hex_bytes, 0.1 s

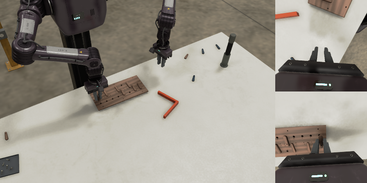R -210 1090 961, -1 100 0, -87 -1 -49, 13. L 136 1055 1191, -1 100 0, -65 0 76, 21. Base. Camera 1148, 0 74 68, 100 0 0

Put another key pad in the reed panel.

7FA7EC863800800800FFF800800800800800800CEA800800800
